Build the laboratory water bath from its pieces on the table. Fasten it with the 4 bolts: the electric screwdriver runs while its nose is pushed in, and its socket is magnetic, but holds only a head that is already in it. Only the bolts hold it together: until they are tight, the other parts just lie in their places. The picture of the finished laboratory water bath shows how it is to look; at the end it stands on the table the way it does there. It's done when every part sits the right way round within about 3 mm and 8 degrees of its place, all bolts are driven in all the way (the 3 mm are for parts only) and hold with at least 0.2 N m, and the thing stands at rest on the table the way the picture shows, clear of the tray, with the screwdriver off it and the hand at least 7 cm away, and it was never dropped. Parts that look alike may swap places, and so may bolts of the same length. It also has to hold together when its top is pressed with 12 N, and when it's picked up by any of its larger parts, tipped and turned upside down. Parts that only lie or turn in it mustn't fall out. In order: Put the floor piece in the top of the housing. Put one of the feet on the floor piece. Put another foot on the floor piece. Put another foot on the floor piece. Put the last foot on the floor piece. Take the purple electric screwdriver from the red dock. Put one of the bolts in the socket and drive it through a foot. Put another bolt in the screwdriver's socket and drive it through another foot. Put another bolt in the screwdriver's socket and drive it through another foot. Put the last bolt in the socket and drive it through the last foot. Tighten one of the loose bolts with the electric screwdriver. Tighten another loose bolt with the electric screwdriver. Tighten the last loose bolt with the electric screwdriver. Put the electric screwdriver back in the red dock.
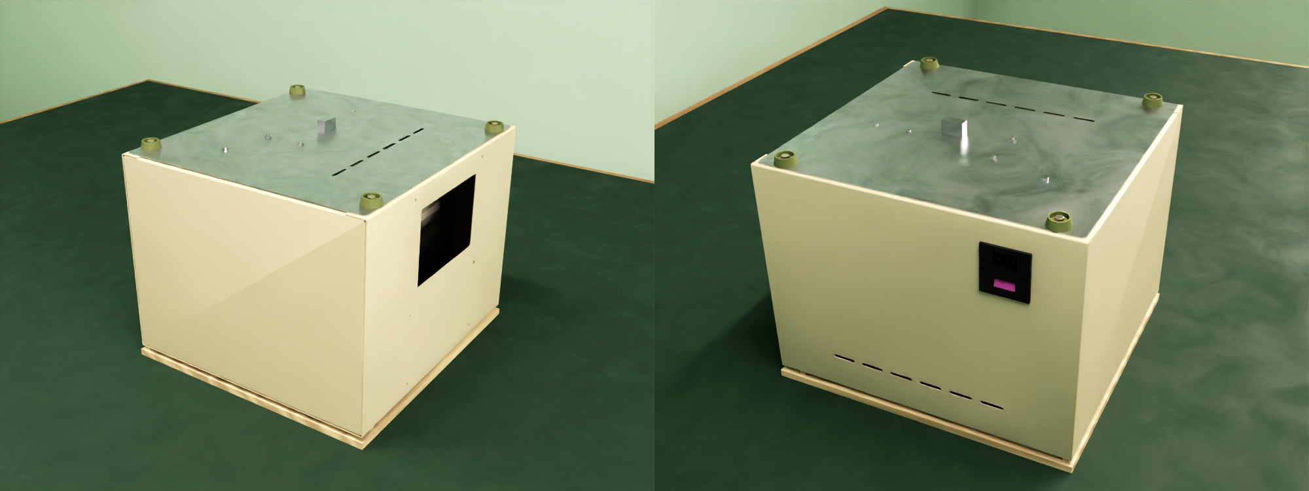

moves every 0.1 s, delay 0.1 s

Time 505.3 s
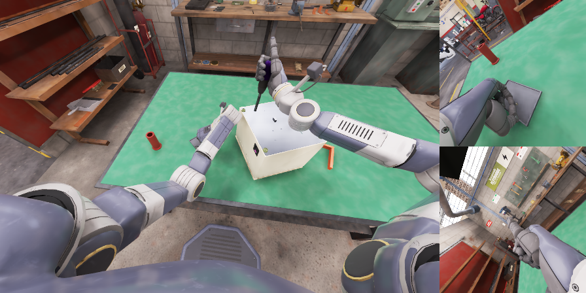C554 R524554370413487547549492587000t566595580i521537571m505531563r489529561l471543574e615563276 L483651365500600508600500502000t518460605i519447607m507455563r490457556l478458551e474612293

L499497499t500499499m500500502r500501502l501501501
Lm500500503r500501502l501501502
Lt500499500m500501503r500501502l501501502
Li500501500m500501503r500501502l500501502
Lt500499500r500501502
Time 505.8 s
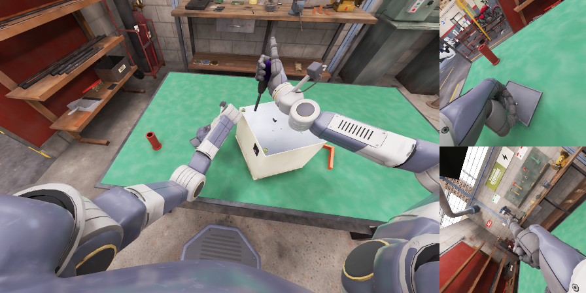C554 R524554370413487547549492587000t566595580i521537571m505531563r489529561l471543574e615563276 L483650365500600509600500502000t518460605i519447607m507456566r490458558l479459553e474612293

L499499499m500500502r500501502l500500502
hold
Lm500500502r500500501
Lr500500501
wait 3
Ll501501501
hold
hold
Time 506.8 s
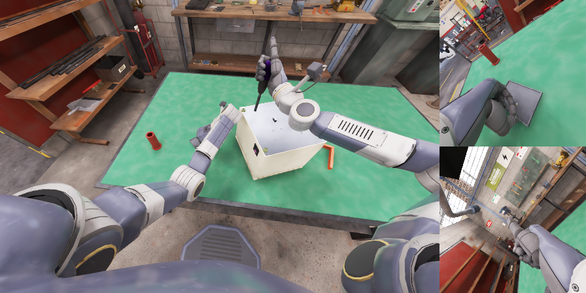C554 R524554370413487547549492587000t566595580i521537571m505531563r489529561l471543574e615563276 L483650365500600509600500502000t518460606i519447608m507457569r490459562l479460556e474612293

hold
R494500498 L498498501
R487501496 L497496504502500500500
R479502494 L491490511507500501500
R474503492 L483483519512500502500
R476503492 L479482526516501502500
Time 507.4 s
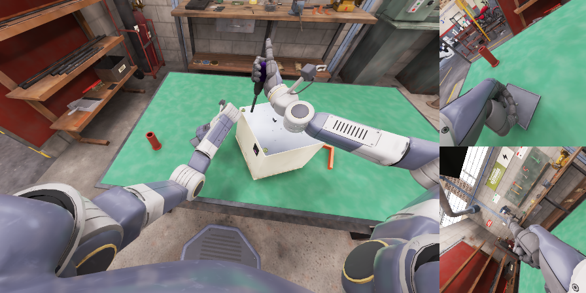C554 R519555369413487547549492587000t566595580i521537571m505531563r489529561l471543574e613562279 L481648368499599513600501502000t518460606i519447608m507457569r490459562l479461556e473612293

R483502494 L478484529518501502500
R490500496 L478485528519501502500
L479484527519502503500
L481483525519503503500
L483484523519504502500
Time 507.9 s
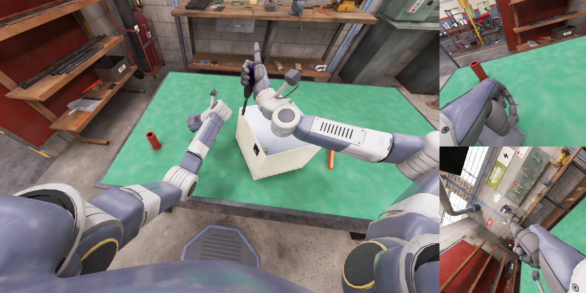C554 R512556367413487548549492587000t566595580i521537571m505531563r489529561l471543574e610562284 L470639385496590544600504500000t518460606i519447608m507457569r490459562l479461556e467614293

L485483521519505501500
L487482519518506501500
L490481517518507501500
L493481515518507501500
L496481513517508501500
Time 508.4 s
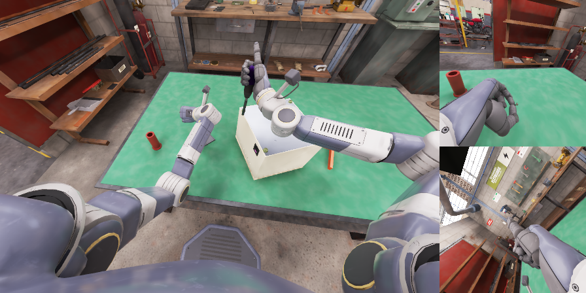C554 R512556367413487547549492587000t566595580i521537571m505531563r489529561l471543574e610562284 L463629398500569572599508492000t518460606i519447608m507457569r490459562l479461556e460619290

L500481511516510500500
L503483508516511499500
L505484505515512499500
L509486501514513498500
L511487498513514498500
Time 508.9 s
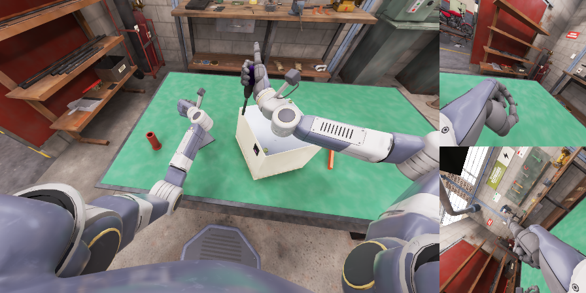C554 R512556367413487547549492587000t566595580i521537571m505531563r489529561l471543574e610562284 L464618405516545588596512476000t518460606i519447608m507457569r490459562l479461556e454623284

L515489494511515497500
L519491491510516496500
L522492488509516496500
L523493485508516495500
L524495482507517494500
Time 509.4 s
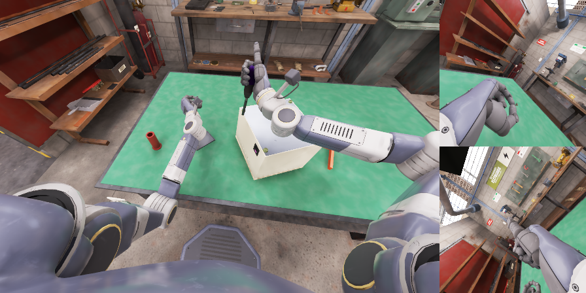C554 R512556367413487547549492587000t566595580i521537571m505531563r489529561l471543574e610562284 L475612402544525586587513452000t518460606i519447608m507457569r490459562l479461556e450627274

L525497479506517494500
L527497476505517494500
L528497474504517494500
L527496472503517493500
L526496470502518493500
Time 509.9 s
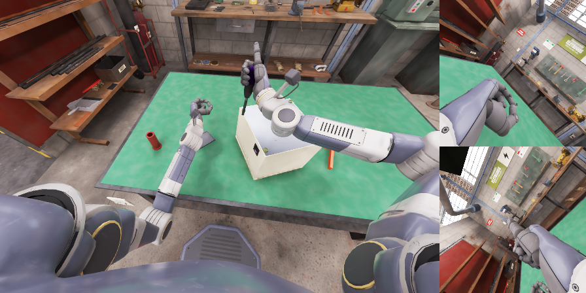C554 R512556367413487547549492587000t566595580i521537571m505531563r489529561l471543574e610562284 L490610389571511570569510428000t518460606i519447608m507457569r490459562l479461556e447630264

L526497469501517493500
L525498469500517493500
L526497469500517493500
L526496467500516492500e473497499
L526496470499514493500
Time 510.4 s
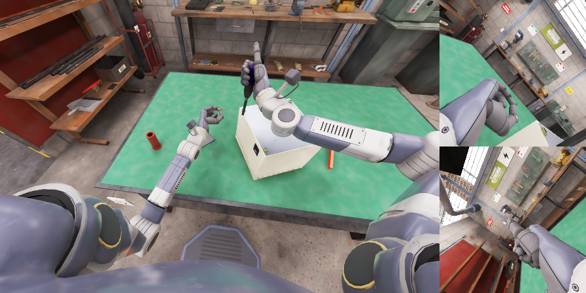C554 R512556367413487547549492587000t566595580i521537571m505531563r489529561l471543574e610562284 L505607372590498544544504410000t518460606i519447608m507457569r490459562l479461556e437630259

L525496477499512495500
L523498485500509497500
L522499492500506498500
L519499497
L515498500
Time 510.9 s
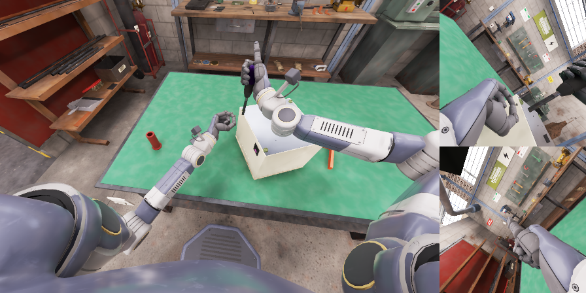C554 R512556367413487547549492587000t566595580i521537571m505531563r489529561l471543574e610562284 L519605361596490527527500404000t518460606i519447608m507457569r490459562l479461556e432629261

L510499500500501500500
hold
hold
hold
hold
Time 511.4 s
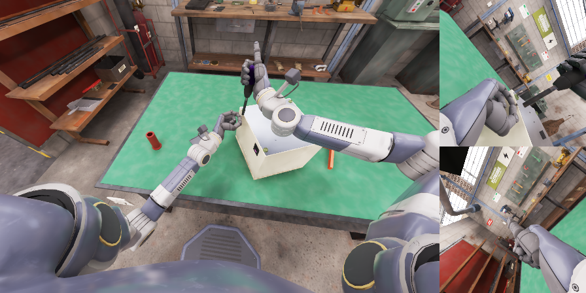C554 R512556367413487547549492587000t566595580i521537571m505531563r489529561l471543574e610562284 L523605361596490525525499403000t518460606i519447608m507457569r490459562l479461556e435629263

hold
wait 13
L500499499t500498499i501503498l500500499
L502499500m500499498r500499498l500499498
L503499500
L503499500m500500497r500499498l500499498
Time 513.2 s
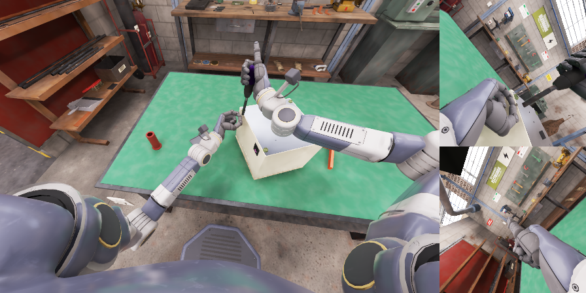C554 R512556367413487547549492587000t566595580i521537571m505531563r489529561l471543574e610562284 L524605361596490525525499403000t518460606i520447607m507456568r490459561l479460555e435629263

L502499500m500500498r500499498
L503499499
L502499499l500500499
L502500499
L502500499m500500499
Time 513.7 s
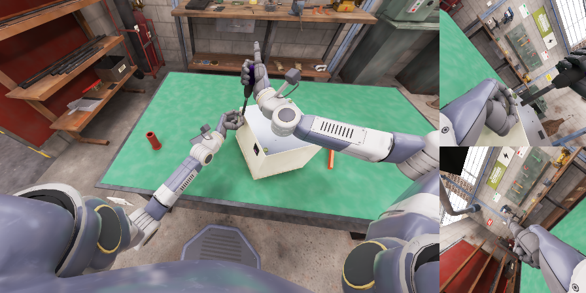C554 R512556367413487547549492587000t566595580i521537571m505531563r489529561l471543574e610562284 L526605362596490525525499403000t518460606i520447607m507456566r490458558l479459553e437629263

L502499499
L501499499
L501499499
L501499499
L502500500
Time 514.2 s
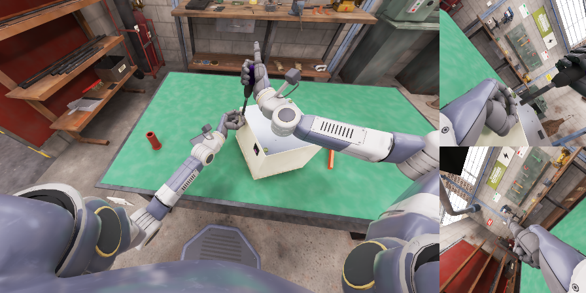C554 R512556367413487547549492587000t566595580i521537571m505531563r489529561l471543574e610562284 L527605362596490525525499403000t518460606i520447607m507456565r490458558l478459553e439630263

L503500500
L500499499
hold
hold
L500500498
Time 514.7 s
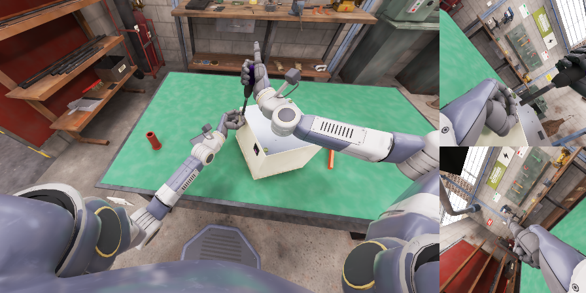C554 R512556367413487548549492587000t566595580i521537571m505531563r489529561l471543574e610562284 L527605362596490525525499403000t518460605i520447607m507456565r490458558l478459553e439630263

hold
hold
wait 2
L501499499
hold
L502500499t501497500
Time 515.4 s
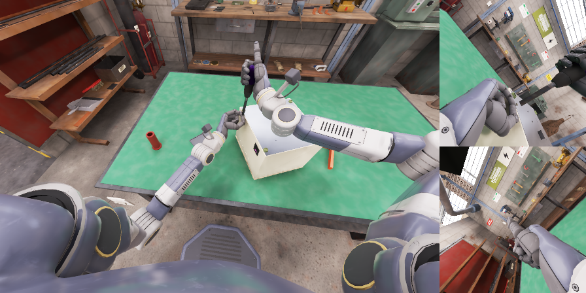C554 R512556367413487547549492587000t566595580i521537571m505531563r489529561l471543574e610562284 L527605362596490525525499403000t518460605i520447607m507456565r490458558l478459553e439630263

hold
hold
hold
hold
hold
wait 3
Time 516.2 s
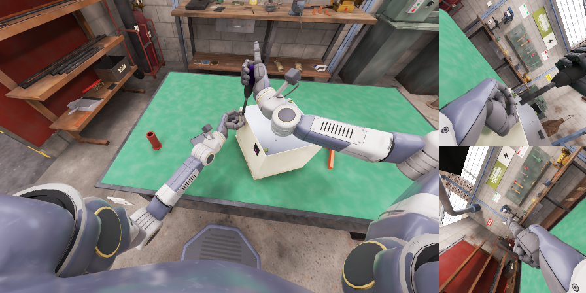C554 R512556367413487548549492587000t566595580i521537571m505531563r489529561l471543574e610562284 L527605362596490525525499403000t518460606i520447607m507456565r490458558l478459553e439630264

hold
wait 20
R501500501
R502501503
R502502503
R502503501
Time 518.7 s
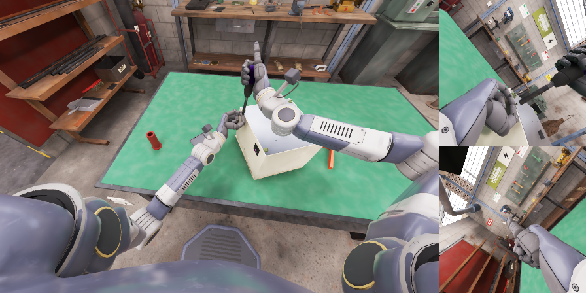C554 R512556368413487547549492587000t566595580i521537571m505531563r489529561l471543574e610563284 L527605362596490525525499403000t518460606i520447607m507456565r490458558l478459553e439630264

R501503499
R501502499
R501501499
R501501499
hold
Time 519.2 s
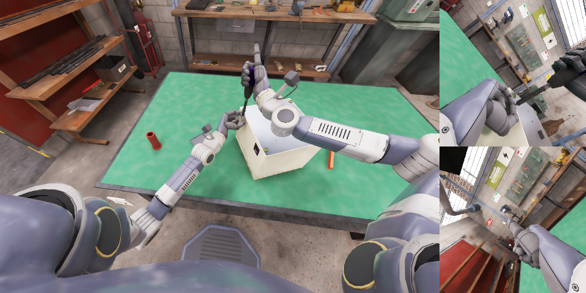C554 R513558368413487547549492587000t566595580i521537571m505531563r489529561l471543574e610564284 L527605362596490525525499403000t518460606i520447607m507456565r490458558l478459553e439630264

hold
R500500499
hold
R501500499
R501500499
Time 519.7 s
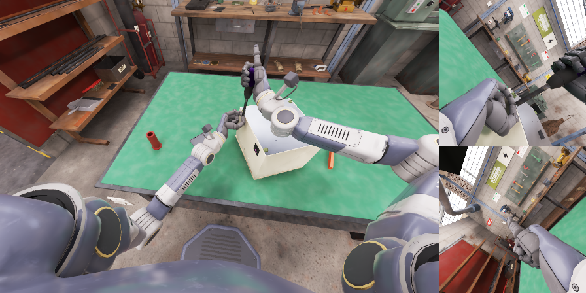C554 R513559368413487547549492587000t566595580i521537571m505531563r489529561l471543574e610565284 L527605362596490525525499403000t518460606i520447607m507456565r490458558l478459553e439630264

R501501499
R500501499
hold
R500501499
hold
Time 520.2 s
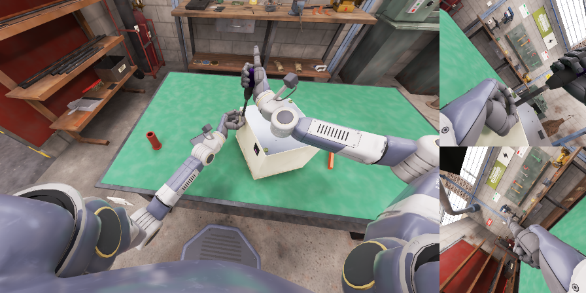C554 R513559368413487548549492587000t566595580i521537571m506531563r489529561l471543574e610565284 L527605362596490525525499403000t518460606i520447607m507456565r490458558l478459553e439630264

R500501499
R501501499
R501501499
R501501499 L502499499
R501499499 L500500499
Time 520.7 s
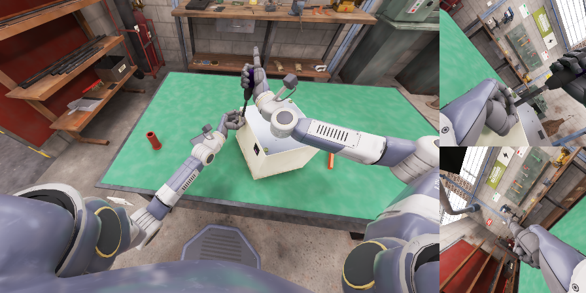C554 R513560368413487547549492587000t566595580i521537571m506531563r489529561l471543574e610566284 L527605362596490525525499403000t518460606i520447607m507456565r490458558l478459553e439630264

hold
hold
L501499499
hold
hold
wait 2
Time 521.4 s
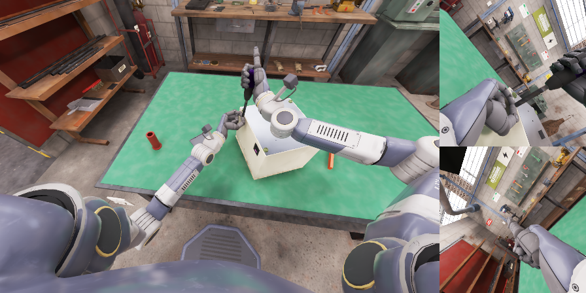C554 R513560368413487548549492587000t566595580i521537571m506531563r489529561l471543574e610566284 L527605362596490525525499403000t518460606i520447607m507456565r490458558l478459553e439630263

R499499499
R499501499
hold
R501501499
R501500498r499501497
R501500498 Lt501498499
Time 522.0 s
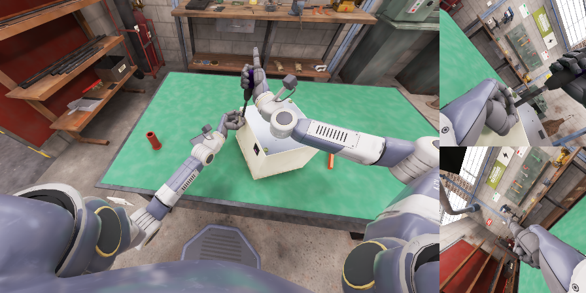C554 R513560368413487548549492587000t566595580i521537571m506531563r489529560l471543574e610566284 L527605362596490525525499403000t518460606i520447607m507456565r490458558l478459553e439630263

R501499499
R500499500
R499499501 Li500503499
R499499501
Rr500501497
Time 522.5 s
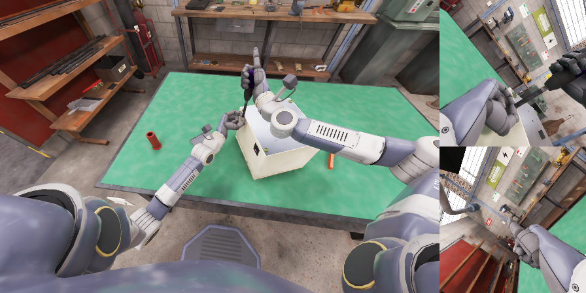C554 R513560369413488548549492587000t566595580i521537571m506531563r489529560l471543574e610566284 L527605362596490525525499403000t518460606i519447607m507456565r490458558l478459553e439630263

R501499499 Lt501497499
R502499498
R502499498
hold
R500499500
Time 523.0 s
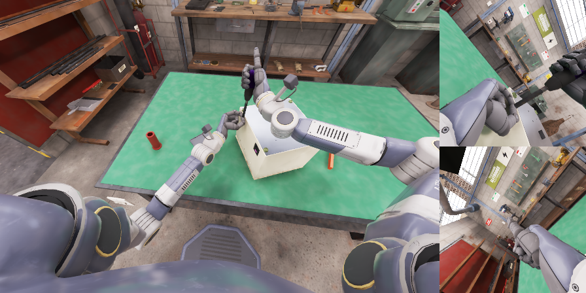C554 R513560369413487548549493587000t566595580i521537571m506531563r489529560l471543574e610566283 L527605362596490525525499403000t518460606i519447607m507456565r490458558l478459553e439630264

R499499502
R499499502
R500499501r500501496
R502499499
R503499498m500502495
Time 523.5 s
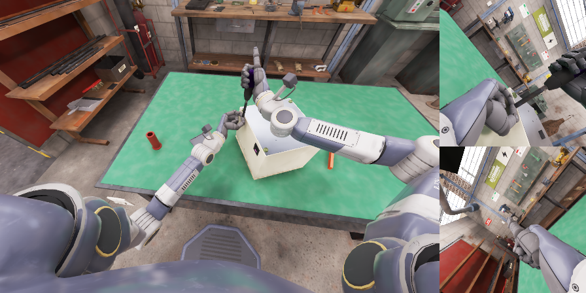C554 R513560369413488548549493587000t566595580i521537571m506531563r489529560l471543574e609566284 L527605362596490525525499403000t518460606i519447607m507456565r490458558l478459553e439630264

hold
R502499498
R501499500
R500499502
R499499502
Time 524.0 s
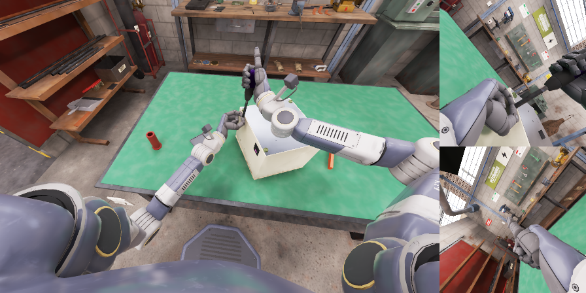C554 R513560369413487548549493587000t566595580i521536571m506531562r489529559l471543574e610567283 L527605362596490525525499403000t518460606i519447607m507456565r490458558l478459553e439630264

hold
R501499499
R502499498
hold
hold
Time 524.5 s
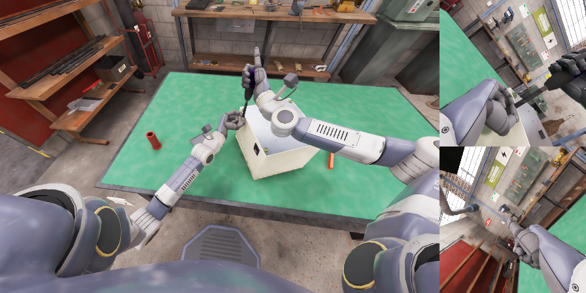C554 R514560370413487548549493587000t566595580i521536571m506531562r489529559l471543573e610566284 L527605362596490525525499403000t518460606i519447607m507456565r490458558l478459553e439630264

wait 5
Lt500497499
hold
hold
hold
hold
R499499498
R498500497501500499500
R500500500501507499500
R502500504500514499500
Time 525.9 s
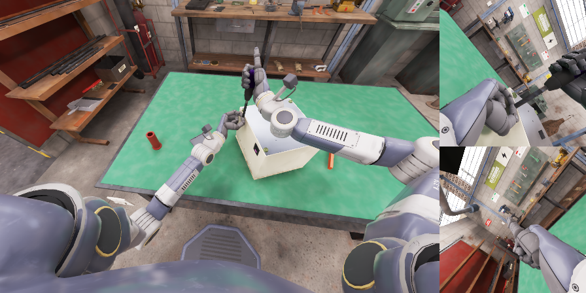C554 R513560369414487550551493586000t566595580i521536571m506531562r489529559l471543573e610567284 L527605362596490525525499403000t518460606i519447607m507456565r490458558l478459553e439630264

R502500506499518498500
R503501506499519498500
R504501505500519499500
R505500505500519499500e476518516
R506500505499519499500e474530513
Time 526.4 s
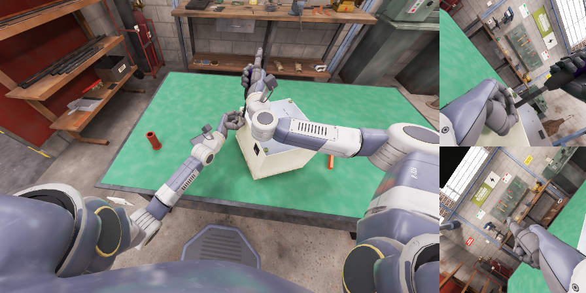C554 R516561374435491576576493564000t566595580i521536571m506531562r489528559l471543574e601565293 L527605362596490525525499403000t518460606i519447607m507456565r490458558l478459553e439630264

R506499505500519500500e470535511
R506500504500519500500i501500496r500501497l501499499e467533510
R506500504500519499500e466529508
R507499504500520499500e464526507
R507499503500518499500r500501497l500499499e466523504
